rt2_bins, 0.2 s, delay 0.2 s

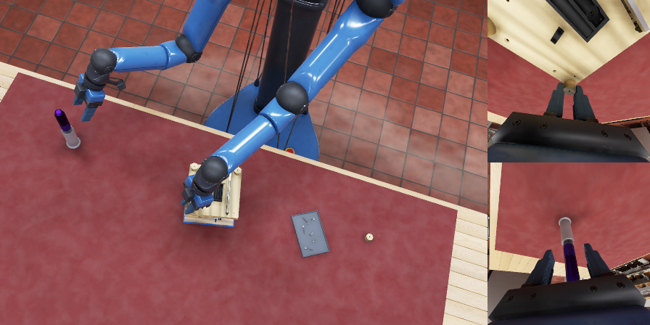R 502 -563 187, 36 -32 -87, 70 71 3, 58. L 691 -137 152, 25 -26 -93, 73 68 0, 21. Base. Camera 1170 51 1660, -41 -4 -91, -29 95 9

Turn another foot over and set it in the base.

0 129 126 127 128 128 128 97 128 128 128 128 128 128 224 128 128 128
